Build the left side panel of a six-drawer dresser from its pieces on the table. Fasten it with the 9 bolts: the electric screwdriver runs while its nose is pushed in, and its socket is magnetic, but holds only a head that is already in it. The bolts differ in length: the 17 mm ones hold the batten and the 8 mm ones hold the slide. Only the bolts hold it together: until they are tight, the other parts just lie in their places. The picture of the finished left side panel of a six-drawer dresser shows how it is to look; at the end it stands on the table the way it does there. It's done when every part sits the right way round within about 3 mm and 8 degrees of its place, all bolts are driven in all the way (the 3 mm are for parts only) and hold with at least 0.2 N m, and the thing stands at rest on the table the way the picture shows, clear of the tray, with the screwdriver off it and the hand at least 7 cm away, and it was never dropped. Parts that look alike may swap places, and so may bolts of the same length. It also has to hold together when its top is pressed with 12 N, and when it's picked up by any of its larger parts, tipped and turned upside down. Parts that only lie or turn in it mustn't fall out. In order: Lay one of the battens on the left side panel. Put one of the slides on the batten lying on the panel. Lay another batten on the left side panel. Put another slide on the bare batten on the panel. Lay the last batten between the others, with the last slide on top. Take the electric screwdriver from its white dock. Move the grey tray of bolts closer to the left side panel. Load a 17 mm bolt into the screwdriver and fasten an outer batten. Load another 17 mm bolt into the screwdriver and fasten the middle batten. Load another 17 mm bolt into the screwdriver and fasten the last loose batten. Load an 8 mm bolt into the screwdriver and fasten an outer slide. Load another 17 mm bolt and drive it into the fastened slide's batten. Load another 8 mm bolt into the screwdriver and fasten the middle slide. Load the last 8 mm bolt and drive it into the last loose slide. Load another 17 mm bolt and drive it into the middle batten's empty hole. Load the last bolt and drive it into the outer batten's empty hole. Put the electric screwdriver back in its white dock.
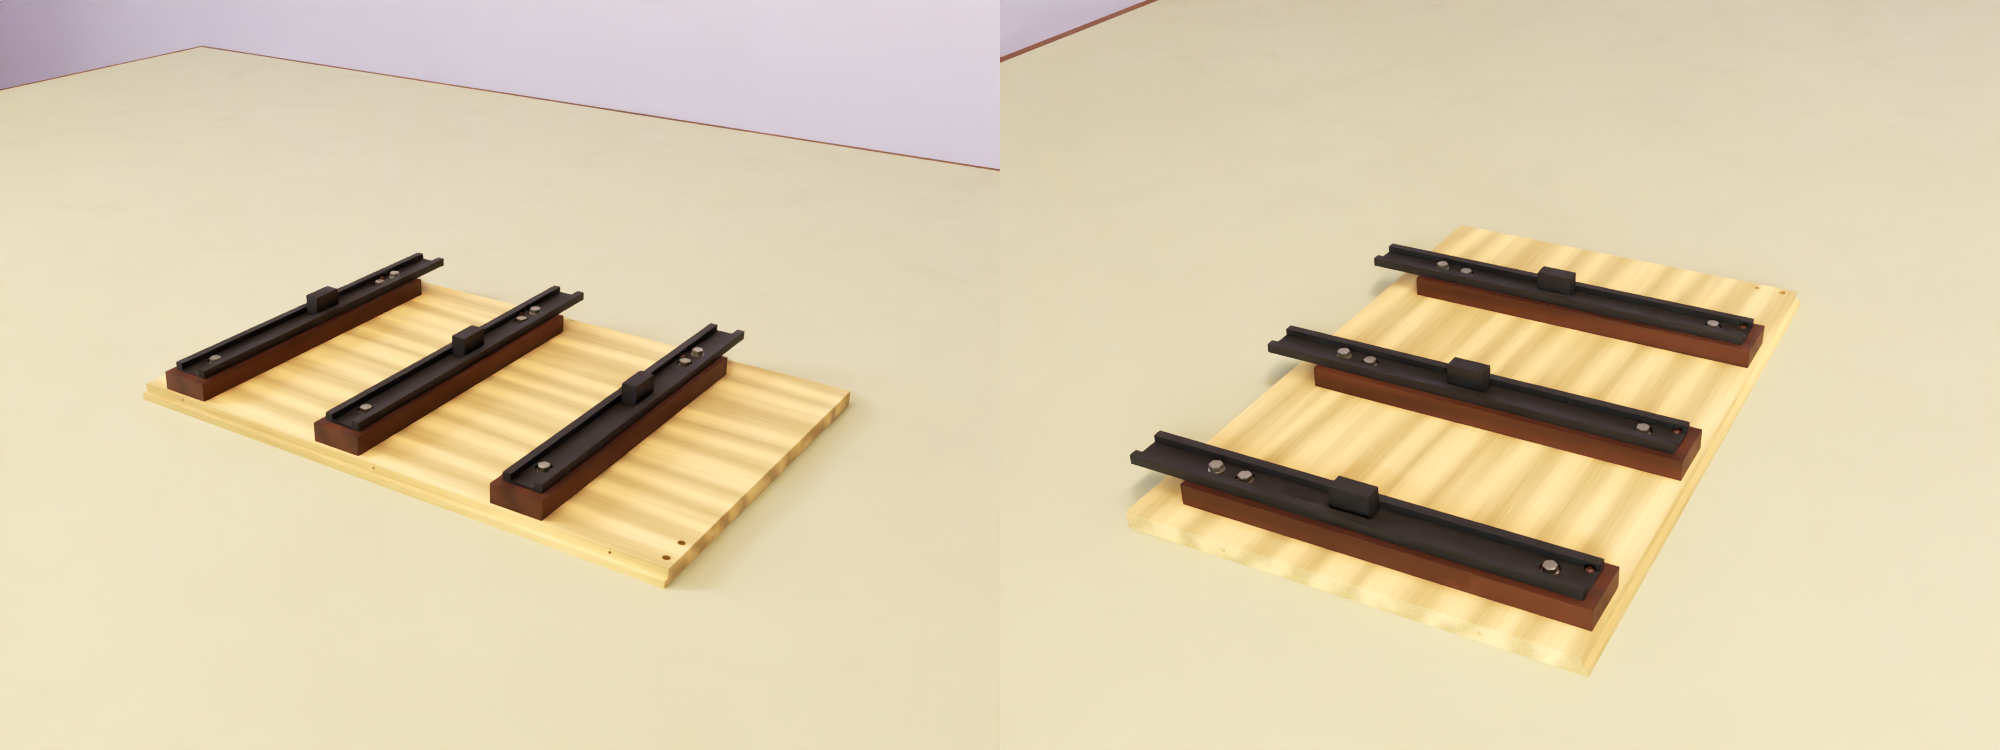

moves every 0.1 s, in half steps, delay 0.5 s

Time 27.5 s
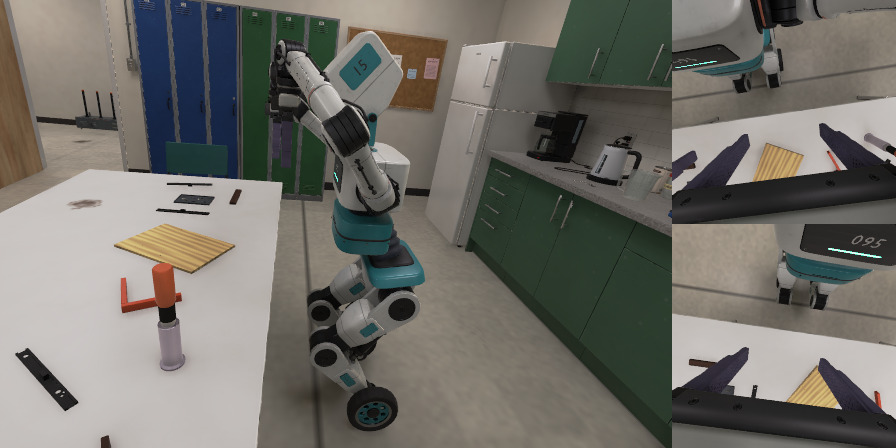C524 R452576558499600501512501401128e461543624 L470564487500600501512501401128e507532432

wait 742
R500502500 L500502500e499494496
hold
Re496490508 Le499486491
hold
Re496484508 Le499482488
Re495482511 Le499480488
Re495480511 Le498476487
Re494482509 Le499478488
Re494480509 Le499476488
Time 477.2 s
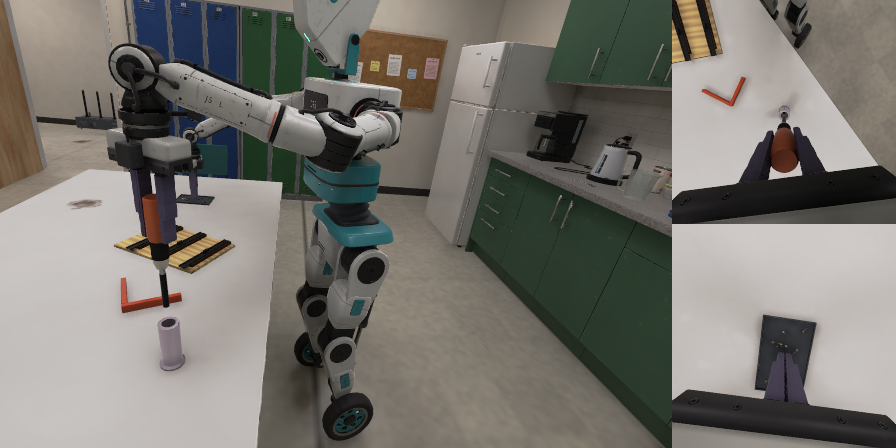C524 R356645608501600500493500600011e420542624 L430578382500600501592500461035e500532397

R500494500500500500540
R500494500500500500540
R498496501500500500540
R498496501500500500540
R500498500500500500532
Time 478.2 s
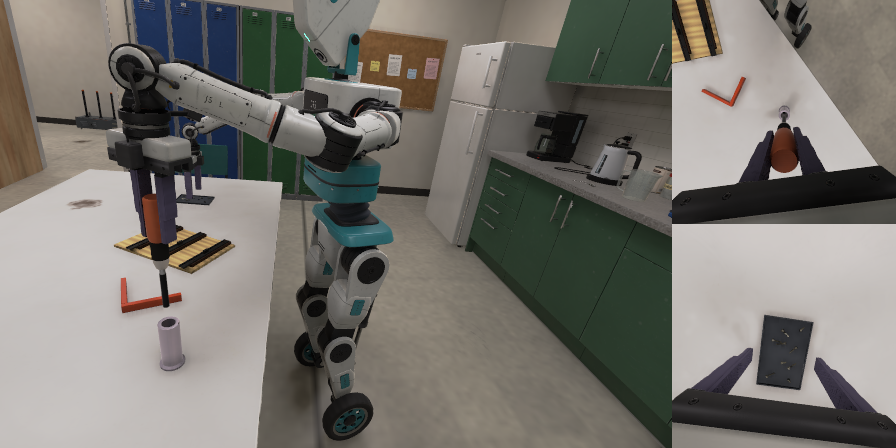C524 R356641609500600500493500600123e421541625 L430578382500600501592500461035e500532397

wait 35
R500504500
R502512499500500500503
R502520499
R502524499500500500494
R500524500
R498520501500500500489
R500516500
R502512499
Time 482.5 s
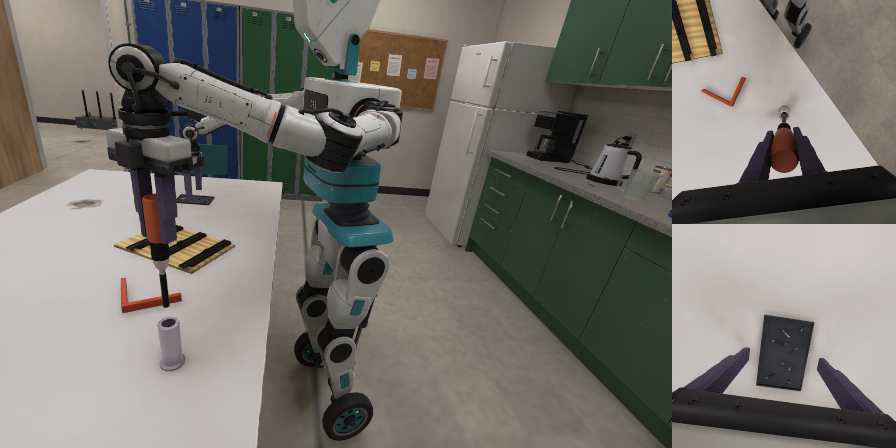C524 R356643608500600500493500600124e421542624 L430578382500600501592500461035e500532397

hold
R500502500
hold
hold
hold
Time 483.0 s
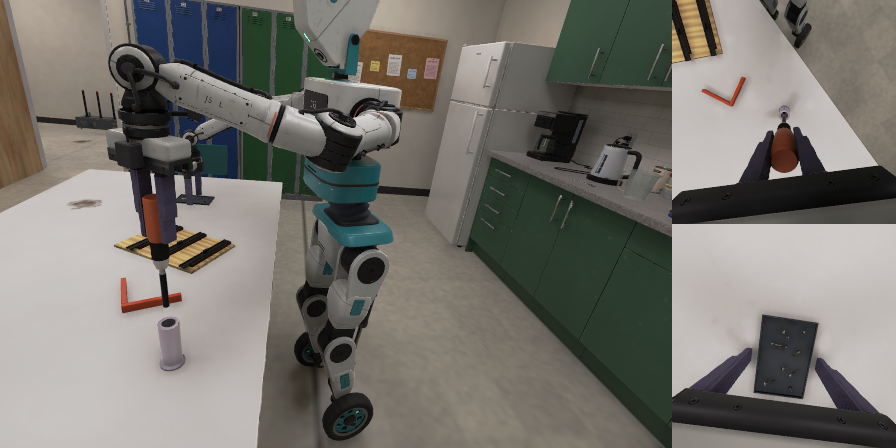C524 R356648608501600500493500600116e420544622 L430578382500600501592500461035e500532397

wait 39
R500500500500500500494
hold
hold
R500500500500500500494
hold
R500500500500500500494
hold
R500500500500500500494
hold
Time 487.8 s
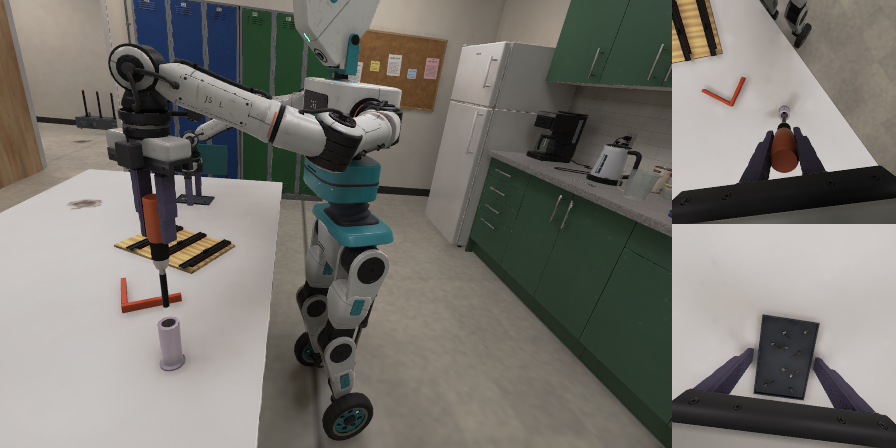C524 R356649608501600500493500600104e420545622 L430578382500600501592500461035e500532397

R500500500498500501494
hold
hold
hold
hold
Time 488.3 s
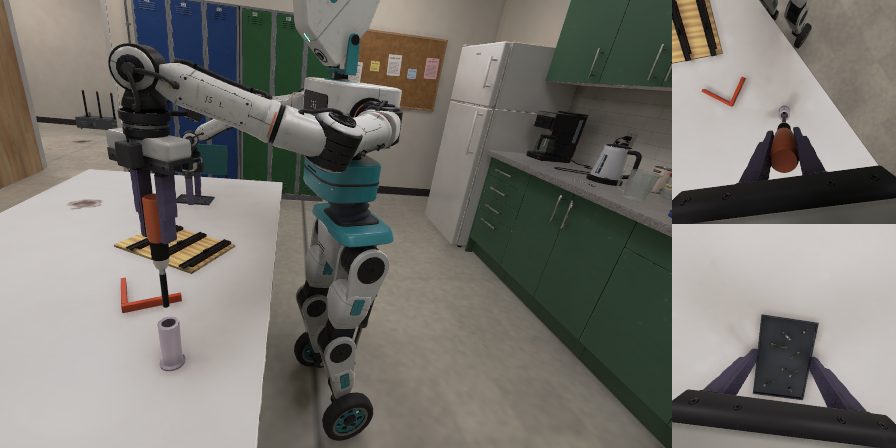C524 R356649608501600500493500600095e420545622 L430578383500600501592500461035e500532397

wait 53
R502490499
R502474499
R497448499
R494424499500500500500
R498428501
R500446500
R501468502
hold
hold
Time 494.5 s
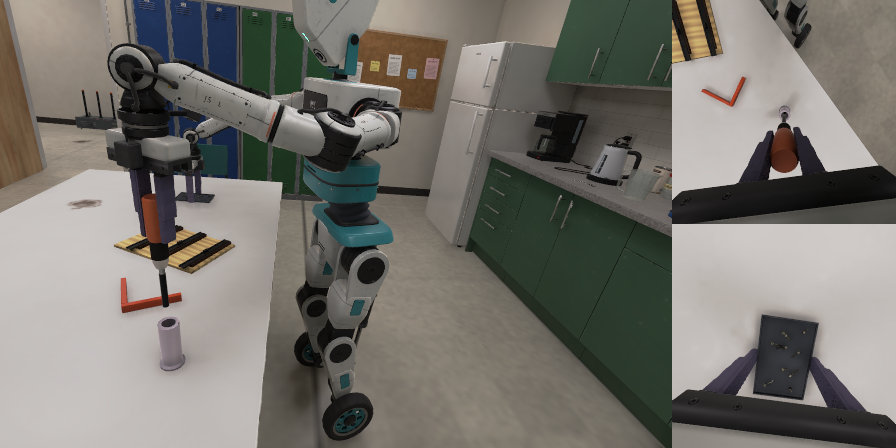C524 R356644608500600499493501600096e421542625 L429578383500600501592500461035e500532397

R499494498
hold
B500500498
R506488508500502500500 L493494504500502500500 B500500491
R513488527500504500500 L478494514500504500500 B500500478
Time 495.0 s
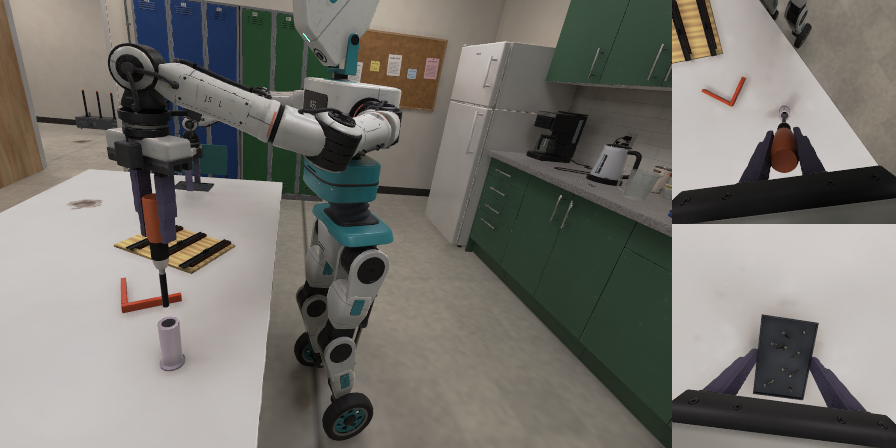C524 R356633609501600500493501600096e423537628 L429578383500600501592500461035e500531397

R525492548500508500500 L459494529498508501500 B500500463
R537498562500512500500 L448496542498512501500 B500500450
R542496563500512500500 L451496545498512501500 B500500440
R542494552500510500500 L459496539498510501500 B500500434
R533492536500508500500 L469498533498508501500 B500500429
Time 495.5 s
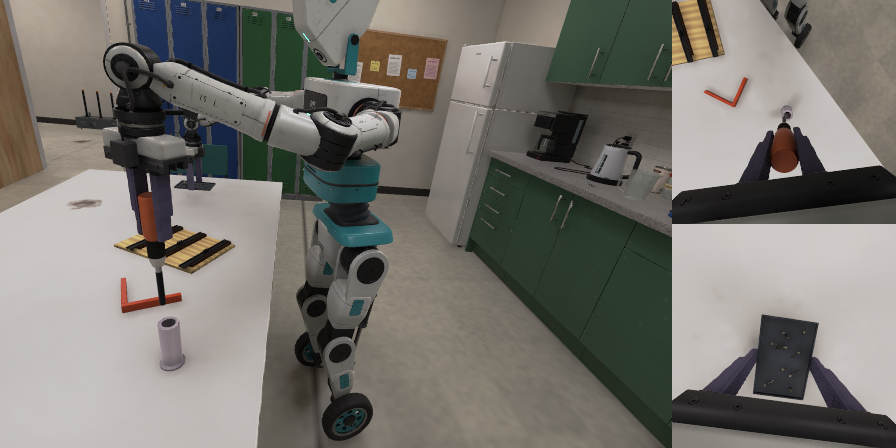C524 R358633612501600500496500600096e424537629 L426578385500600501591500458035e498531397

R525492524 L479498526500506500500 B500500427
R518494512500502500500 L488498515 B500500428
R506494501 L498496501 B500500433
R492492491 L507496488501498502500 B500500440
R475492483500496500500 L514498474501496502500 B500500449
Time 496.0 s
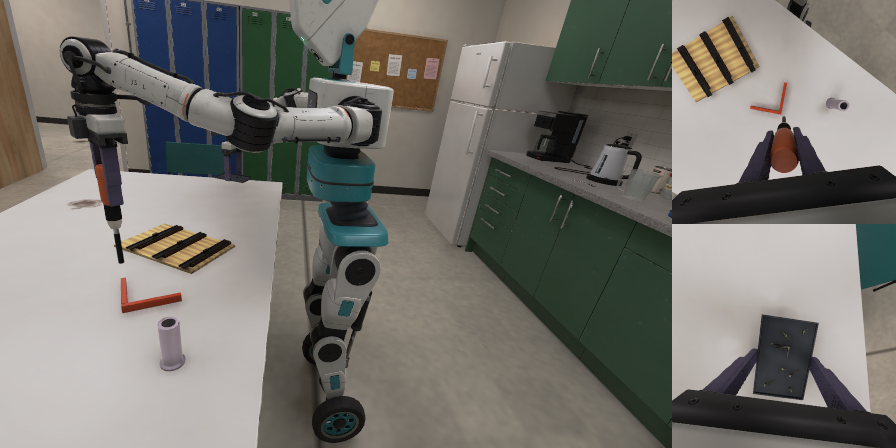C524 R391633658500600500526500596096e456536653 L386577420501600500574500432035e462530413

R463492477500492500500 L518500462501492502500 B500500461
R451492470500490500500e455498489 L522498450500490500500 B500500474
R441492465500490500500 L527498439502490499500 B500500488
R435490464502490499500 L529500435502490499500
R447492468502490499500 L526500445500490500500
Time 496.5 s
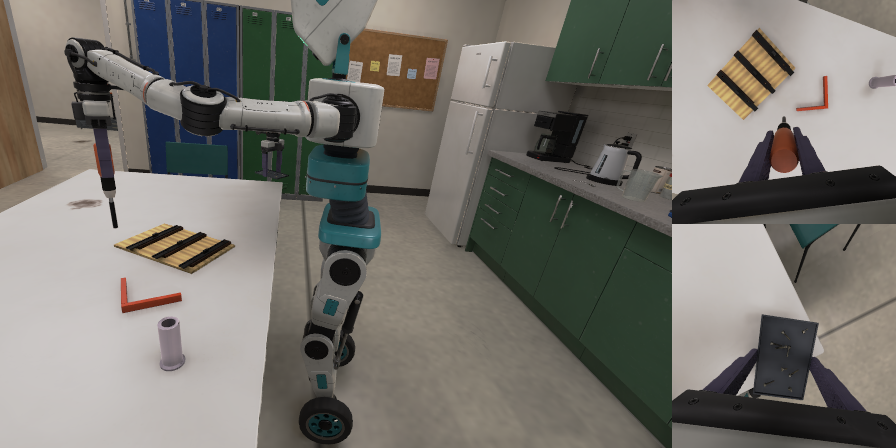C524 R429633687500600499551501586096e493536666 L362577459501600500553500415035e432530435

R465492480501492502500 L517498465500494500500e519496471
R488494493 L510496486
R496500498 L504500495500498500500
hold
hold
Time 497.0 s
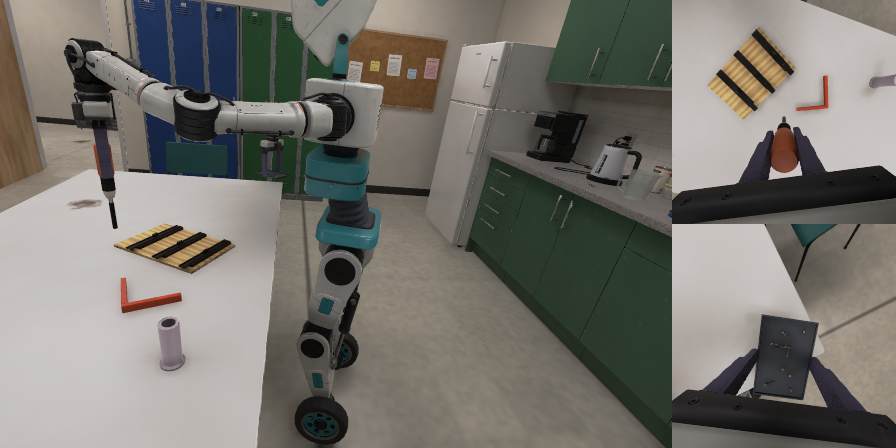C524 R425633684501600499549500587096e493536664 L364577454500600500556500417035e431532431

hold
hold
hold
hold
hold
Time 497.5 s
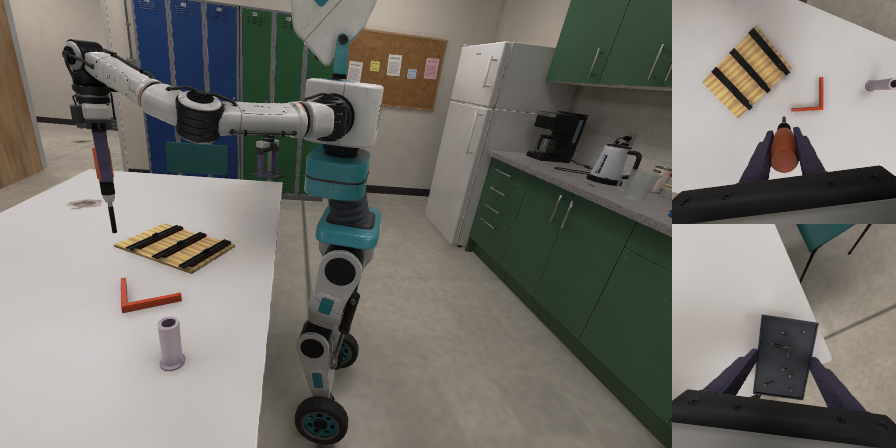C524 R422634682500600499546501589096e489537663 L366578451500600500558500418035e433532426

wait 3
R500492493
R499490481
R500490464
R502492438
R503494421
R501496415
R501496415
R497494413
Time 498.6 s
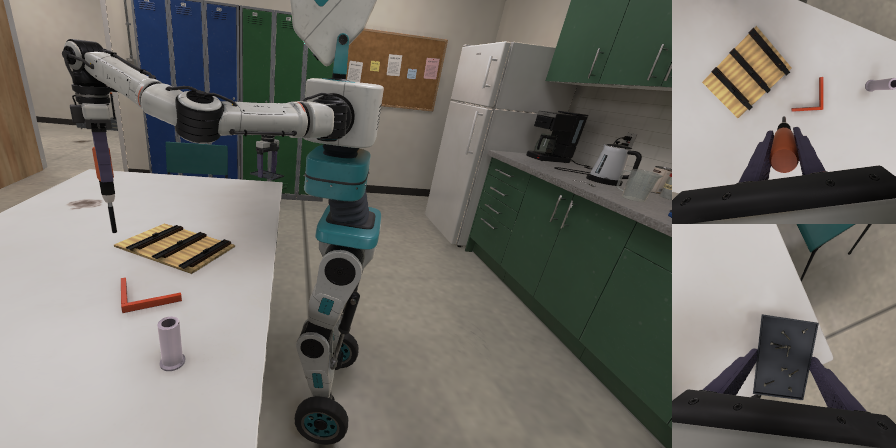C524 R422633680500600499546500589096e489537663 L366578451500600500558500418035e433532426

R496492411
R498496410
R501498411e476496492
R502498410
R502496410
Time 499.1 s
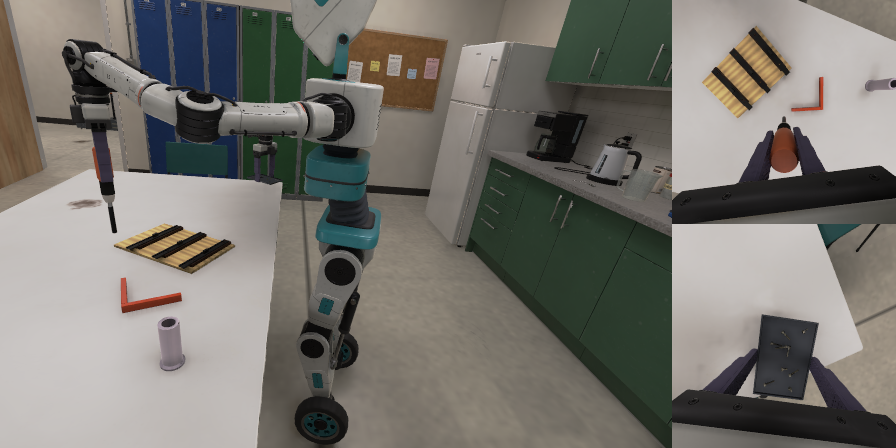C524 R422634658500600500547500589096e491536664 L366578451500600500558500418035e433532426

R503496411
R502498412
R498496415
R497496413
R499498412e453502469
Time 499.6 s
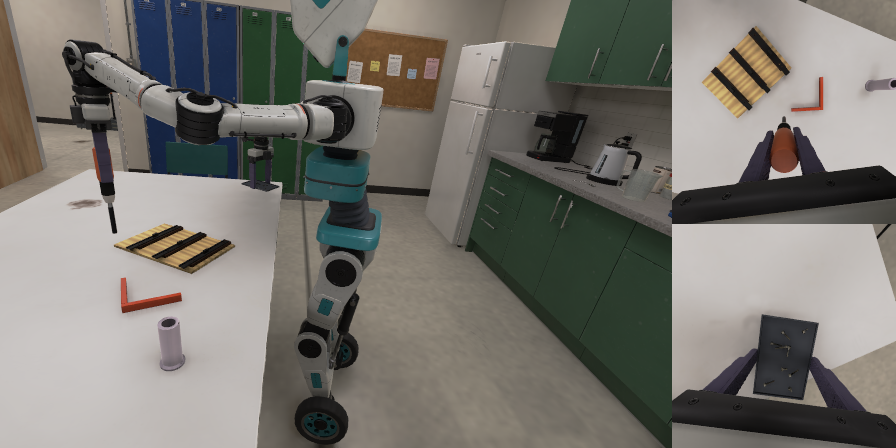C524 R422634634500600500547500589096e484536661 L366578451500600500558500418035e433532427

R501498411
R502494412
R503496414
R500498421498500501500
R502506434e461508463
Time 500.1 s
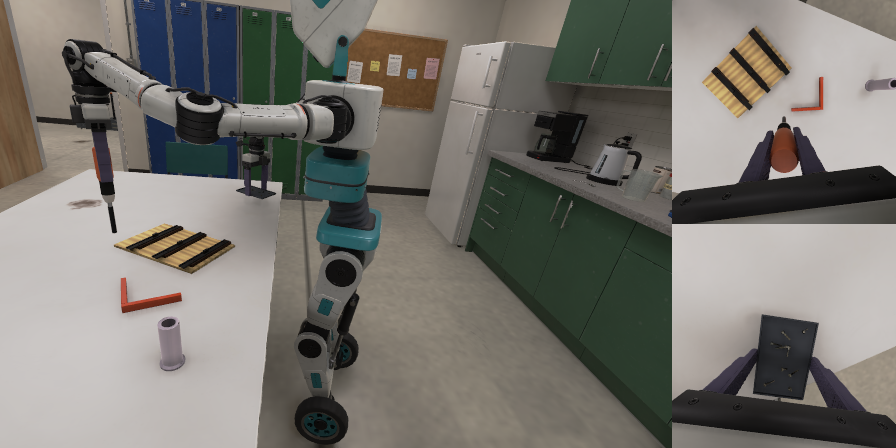C524 R422635612500600500547500589096e475538657 L366578451500600500558500418035e433532427

R502520456
R502530477
R500534493
R503534498
R500524500
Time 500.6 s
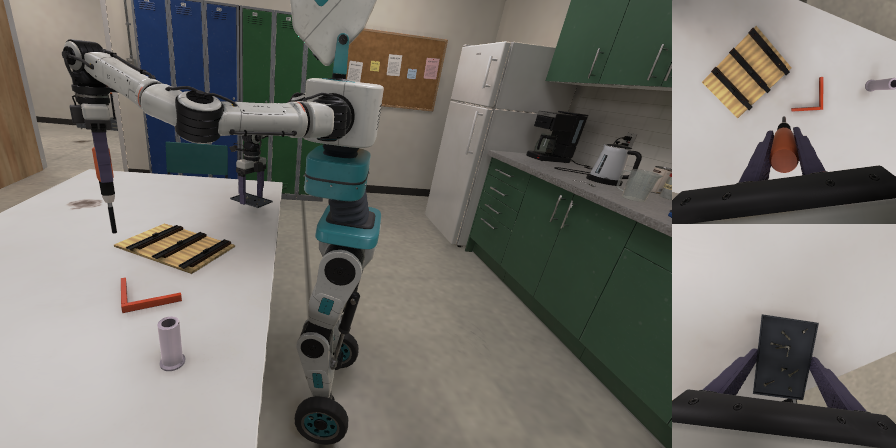C524 R422636589500600499547501588096e462540646 L366578451500600500558500418035e433532426

R499512498
R499504498
R502500499
hold
hold
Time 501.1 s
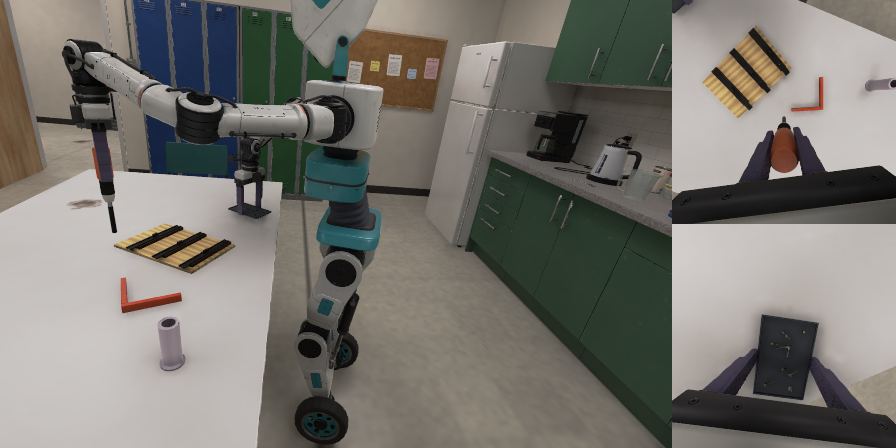C524 R423646582500600499547501588096e458546641 L366578451500600500558500418035e433532427

hold
hold
hold
hold
hold
hold
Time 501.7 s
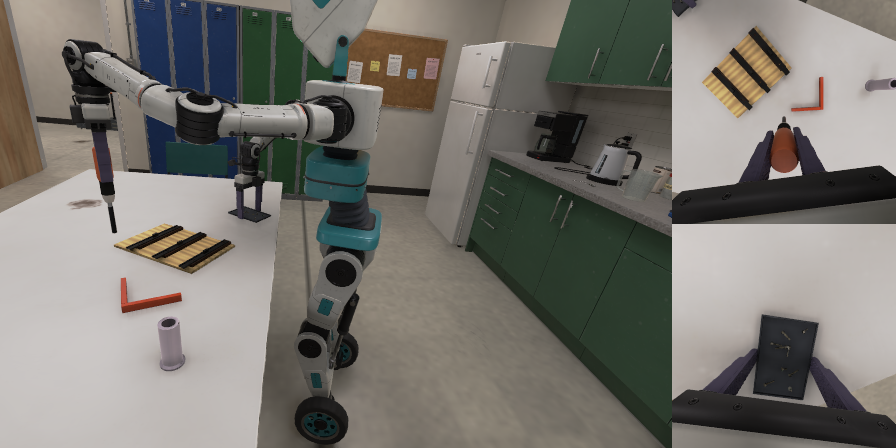C524 R422648582500600499547501589096e458547640 L366578451500600500558500418035e433532427

hold
hold
hold
hold
hold
hold
hold
hold
hold
hold
hold
hold
hold
hold
hold
hold
hold
hold
hold
R500498500
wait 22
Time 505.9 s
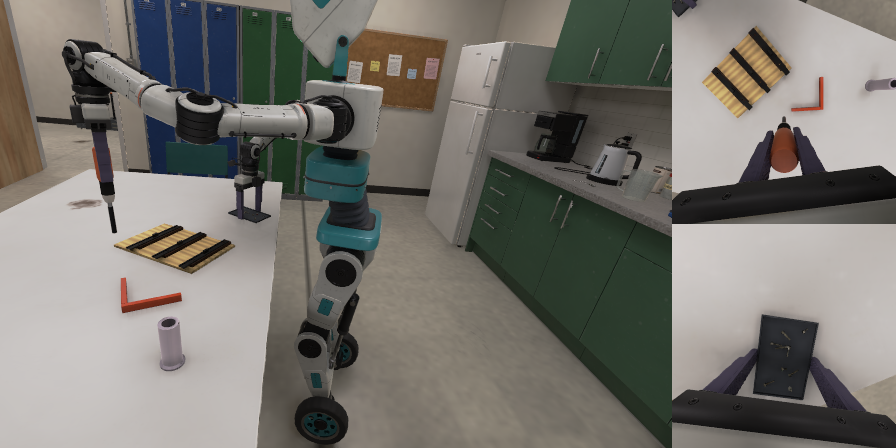C524 R422649582500600499547501589096e458547640 L366578451500600500558500418035e433532427

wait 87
R502500499500500500526
hold
hold
hold
hold
hold
R500498500 L504498502
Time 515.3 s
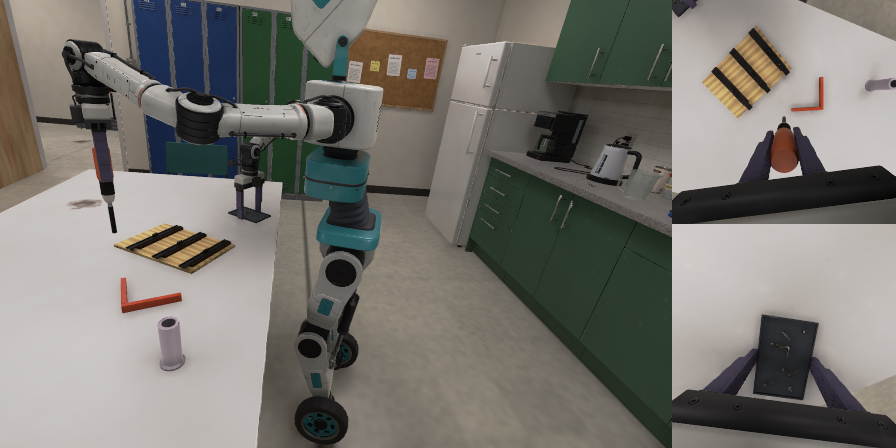C524 R422649582500600499547501589096e458547640 L366578451500600500558500418035e433532427

R500492500 L508498509500502500500
R498478501 L513496520500506500500
R501462502 L518496531500508500500
R502452499500492500500 L525496541500510500500e504498495
R502452496500480500500 L529496548500512500500e506490494
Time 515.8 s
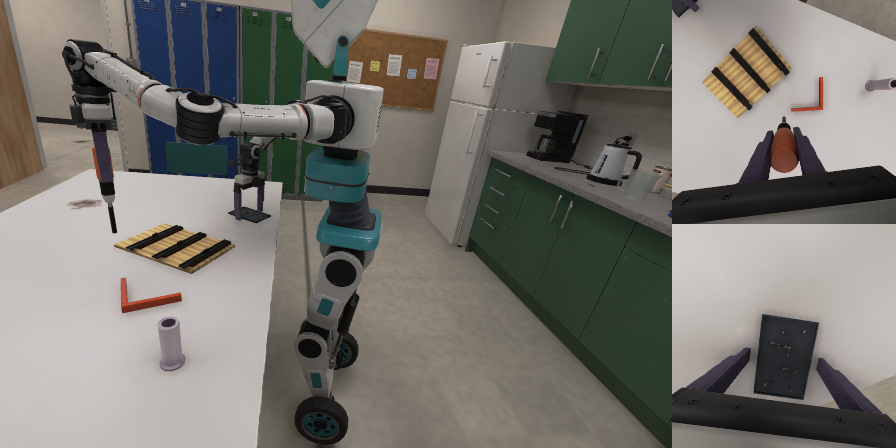C524 R422649582500600499547501589122e458547640 L366578451500600500558500418035e433532427

R504462492500462500500 L533498553502514499500
R509480489500442500500 L534500554502514499500
R512492489500432500500 L533500557502514499500e496494505
R511498491500430500500 L532498558500514500500e496482508
R511500491500428500500e493494493 L532498558500514500500
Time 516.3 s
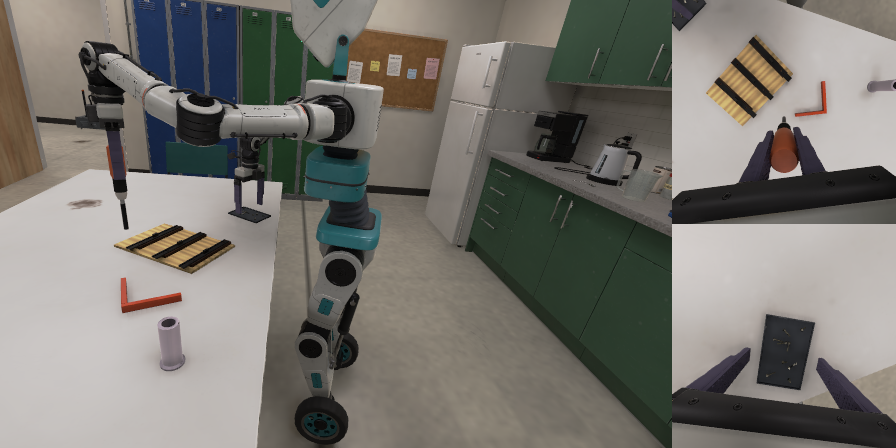C524 R422640582500600499542501591122e458543642 L371578459500600500552500414035e434533426

R512500492502430499500 L530500557500514500500
R509498492501434502494 L531500554502514499500
R511504491500438500500 L534500554502514499500
R507502493500448500471 L535496556500512500500
R505502497500462500500 L537498555500514500500e489492519
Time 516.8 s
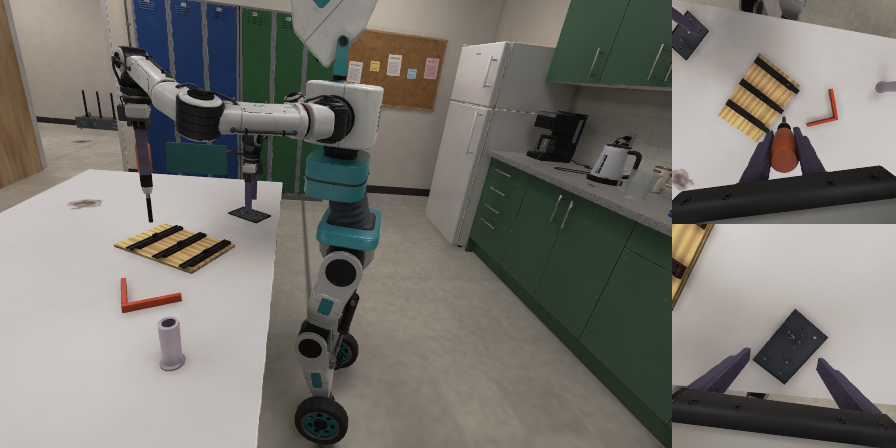C524 R426636579500600499479501598122e457539641 L380578476500600500539500408035e433530426

R503502498500472500460e496496498 L535498553502514499500e489484519
R503502498500478500462 L534496554502514499500
R502502496500480500460 L534494554500514500500
R503502498500480500471 L537496555500514500500
R503502498500478500470 L535496556500514500500
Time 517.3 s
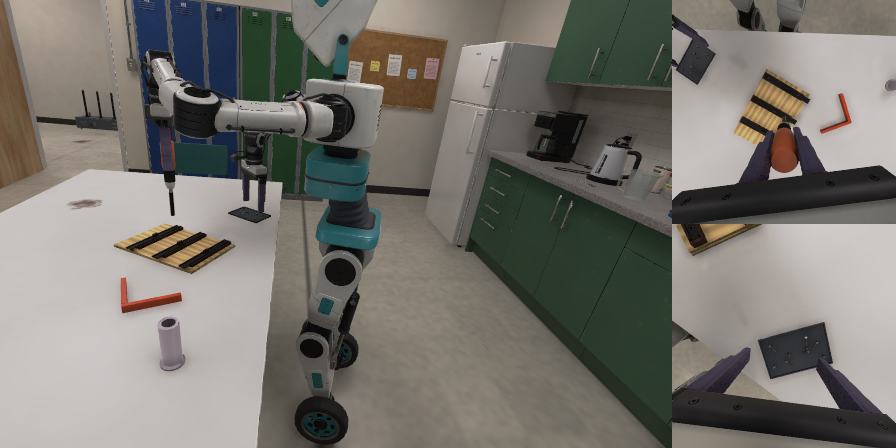C524 R428636577500600500435500576113e456538640 L388579490500600500528500404035e431530430

R504502495500474500500 L533496557500514500500
R506504494500464500495 L532498558500512500500e485492539
R506508494500452500500 L532498556502512499500
R507510493499444498500e494496492 L534498554502514499500
R508512490499440498500 L535496556500514500500
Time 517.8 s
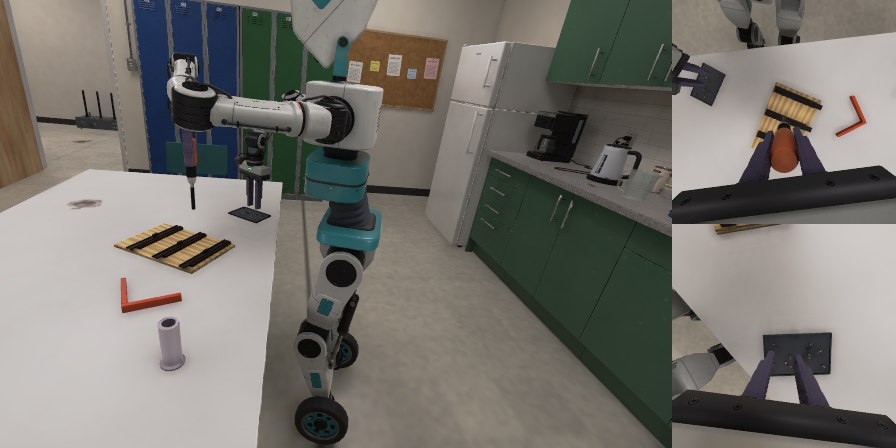C524 R428637576500600500420500560025e455538639 L398578505500600500515500401035e427528437

R509518492500448500500 L534498552500512500500
R507526496500462500500 L530500542500512500500
R503524498500478500500 L522498533502510499500
R502520499 L513498523502506499500
R499512498 L506498513
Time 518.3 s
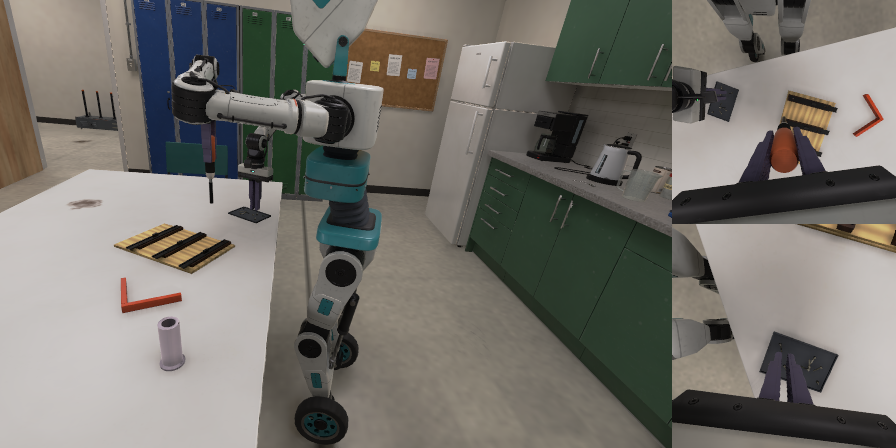C524 R430639575501600500402501522009e454537638 L407578520501600500502500400035e423526447

L503498505
hold
hold
hold
hold
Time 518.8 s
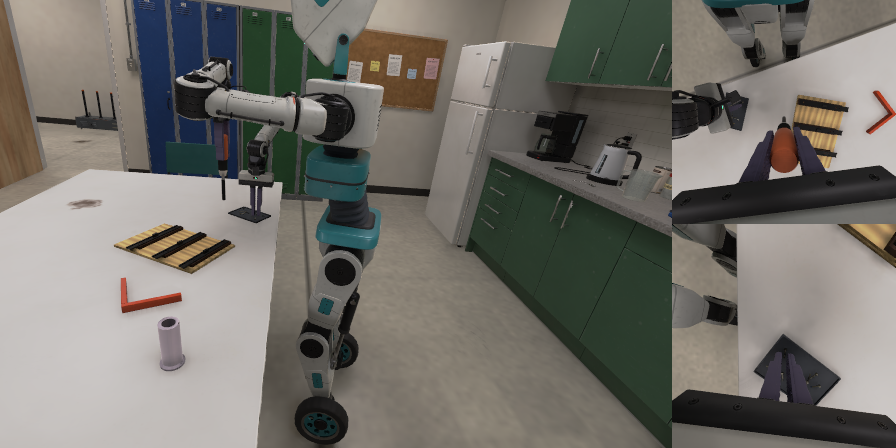C524 R431645574501600500400501497009e453540635 L413578530501600500494500400035e421526457

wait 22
R501498502 L500496500
hold
R500498500
hold
hold
hold
hold
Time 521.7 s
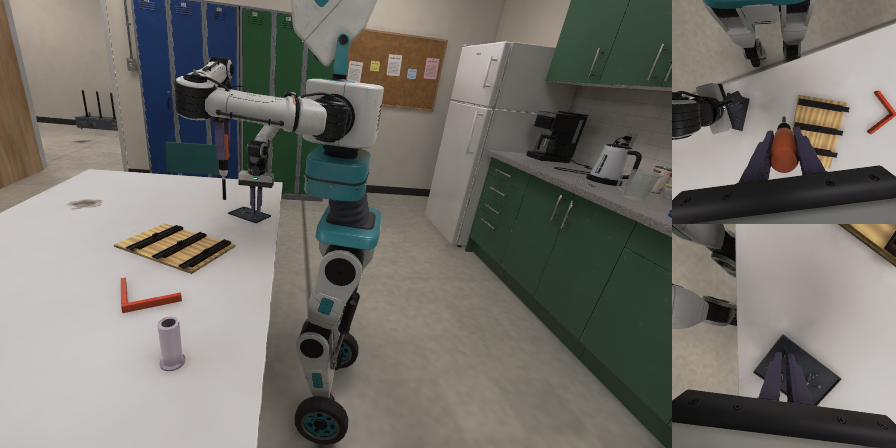C524 R431645574501600500400501497009e453540635 L413578530501600500494501400035e421526457

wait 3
R500504500
R501508502
R501510502
R499512503
R500512500
R501510502
R501508502
hold
hold
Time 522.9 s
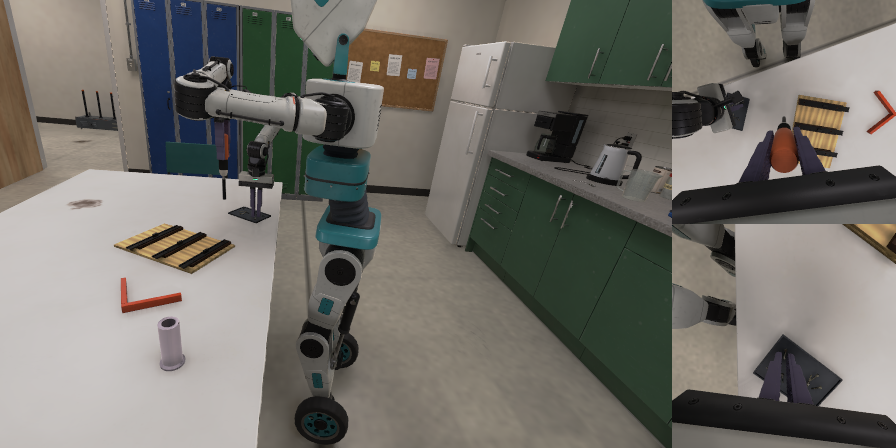C524 R431646574501600500400501497009e453541635 L413578530501600500494501400035e421526457

hold
hold
hold
hold
hold
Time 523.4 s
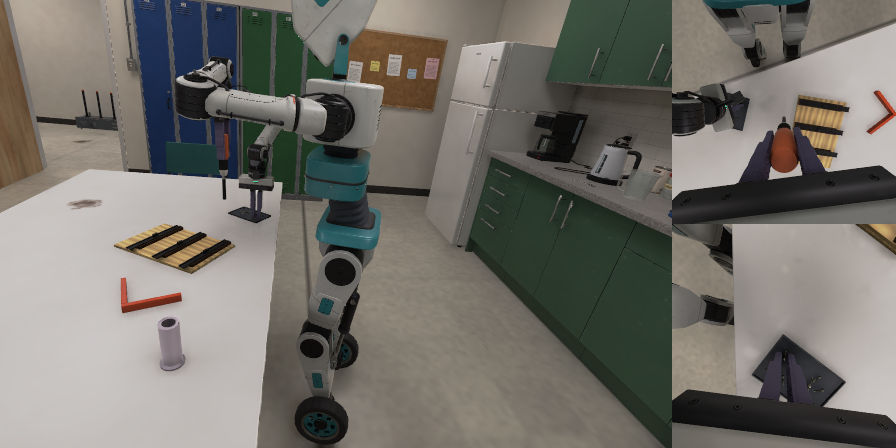C524 R431648574501600500400501497009e453542635 L413578530501600500494501400035e421526457

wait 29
R500502500500500500490
hold
hold
hold
hold
hold
hold
hold
hold
hold
hold
hold
hold
hold
hold
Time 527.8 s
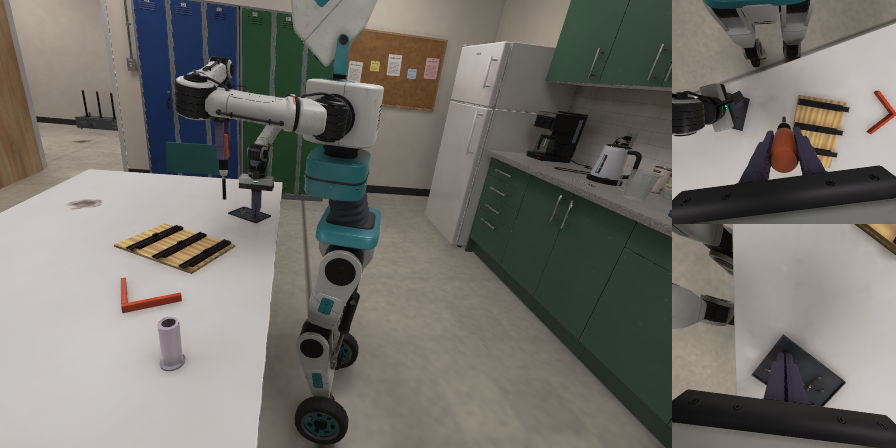C524 R431648574501600500400501497001e453542635 L413578530501600500494501400035e421526457

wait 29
R500498500
R500492500
R499482498499500498500
R499474498496500498500
R501470497492498491500
R499468496485496481500
R497470492476494475500
R498474489467492472500
R500476486460494469500
R498476482457496471500
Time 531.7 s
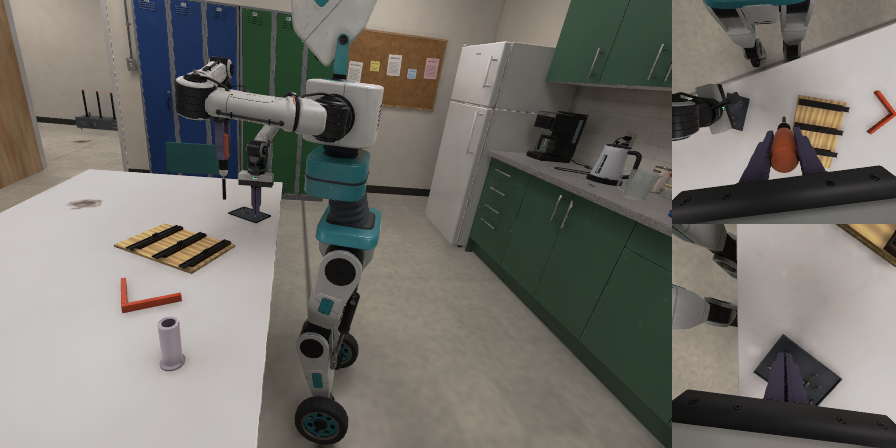C524 R431644574502600498400502497001e453540636 L413578530501600501494501400035e421526457

R493478483454498478500
R493478483451500484500
R492480484452504489500 L501498504
R492482484452506493500 L501500509
R491484482450510497500 L505502526
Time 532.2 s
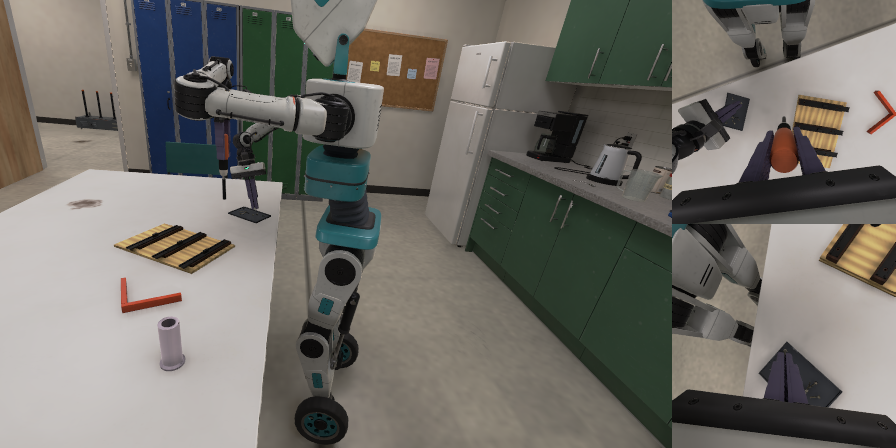C524 R431635571530590468405527486001e458544642 L413578530501600501494501400035e421526457

R487484484450514500500 L509502547
R485484488453518505500 L514504568499502503500
R482486488453522509500 L517506583
R482490488457526514500 L516508585
R481492489461530517500 L512508579
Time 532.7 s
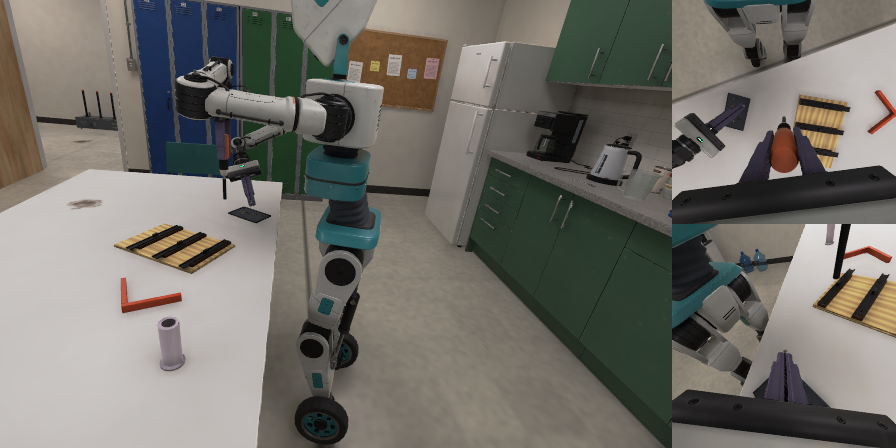C524 R429630567537566435407529477001e463554644 L413578531501600500494500400035e420526458

R480492492466530518500e546534508 L509506564
R481494496472528516500 L506504549
R485496496480524513500 L503502534
R491498497487516509500 L504500521
R496498501493508504500 L503500512
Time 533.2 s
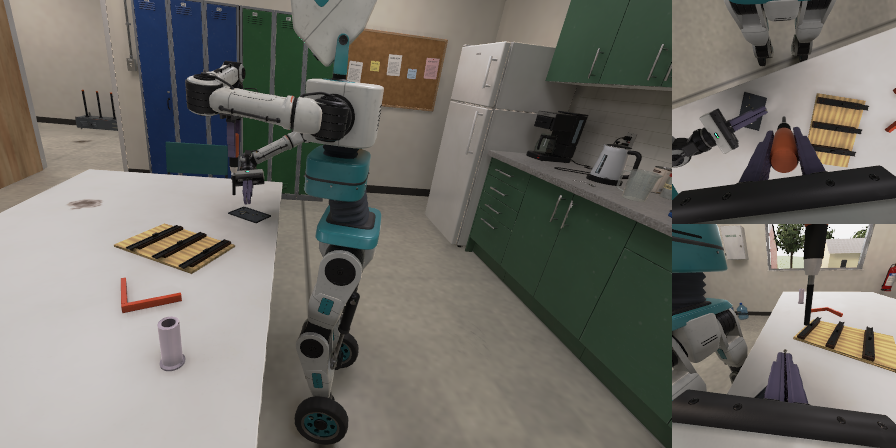C524 R424627563517533407402513487001e474567646 L416580551500600500493500400035e419525476

hold
R500500500 L500498500
R502500499500500500500
hold
hold
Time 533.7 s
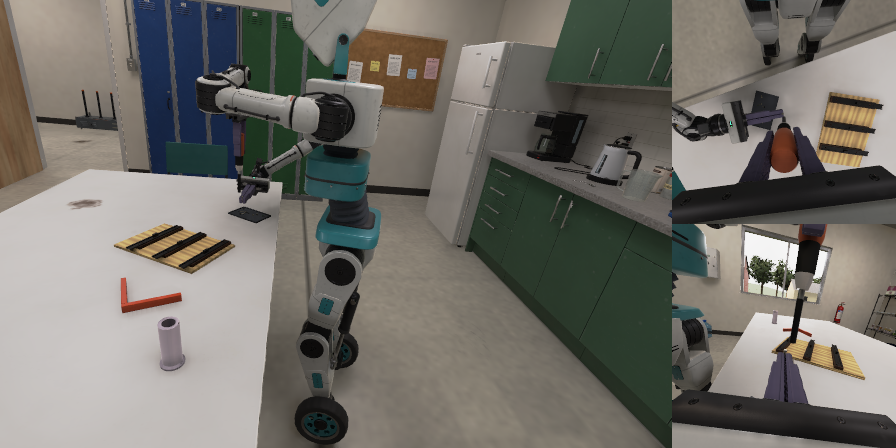C524 R420626562494513401400500506001e484575647 L418581562500600500493500400035e421526488

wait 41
L504502499
L512506499
L514510500
L512512499
L507512500
L502508499
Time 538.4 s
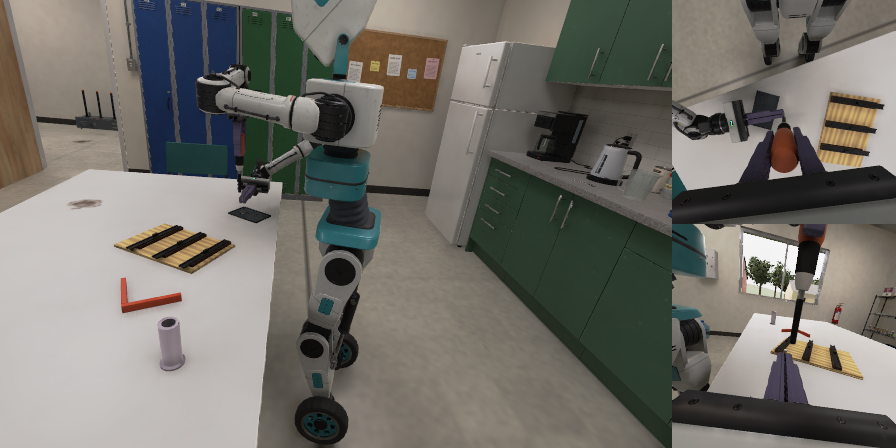C524 R420626562493513401400500507001e485575647 L418582562500600500493500400035e421526488

L500504500e500496500
hold
hold
hold
hold
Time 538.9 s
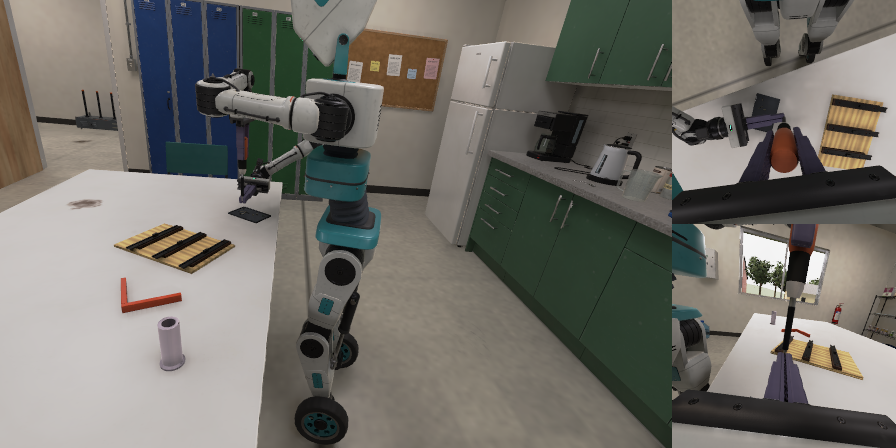C524 R420626562493513401400500507001e485575647 L421585562500600500493500400035e421528488

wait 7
R500498500498500501500
hold
hold
hold
hold
hold
hold
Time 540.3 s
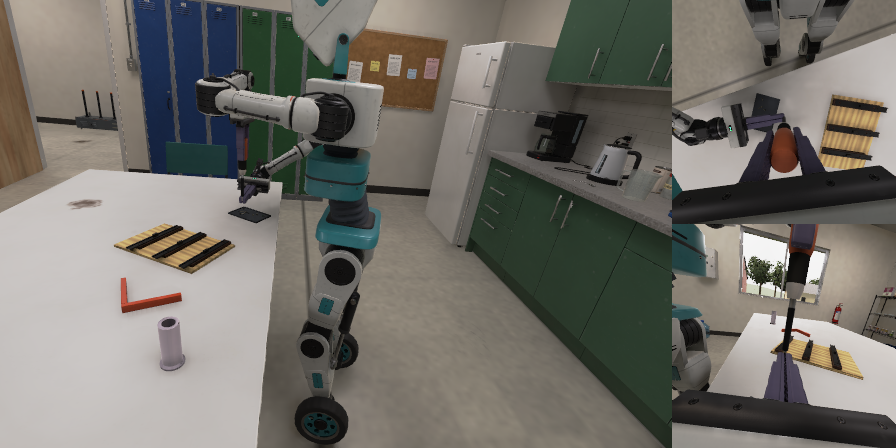C524 R420626562493513401400500507001e485575647 L421585562500600500493500400035e421527488

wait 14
L499500498
hold
L499500498
L499500498500508500500
L500500500500530500500
L502500499500550500500
L503500501500556500500
L500500500500556500500
L500500500499556498500
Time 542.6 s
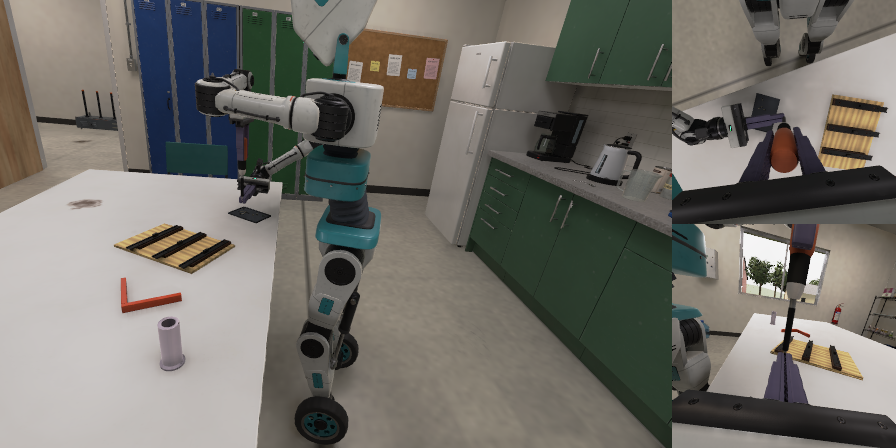C524 R420626562493513401400500507001e485575646 L420585562500600500492500400035e421527487

L502500499500538500500
L503500501500492500500e499494498
L503500501500464500500
L501500502499474498500
L500502500
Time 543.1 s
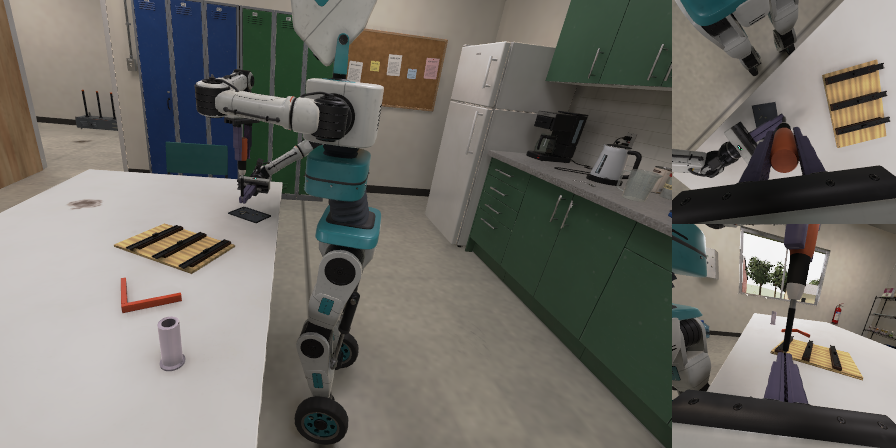C524 R420626562493513401400500507001e485575646 L420585562500600500448500415035e421528487

hold
hold
hold
hold
hold
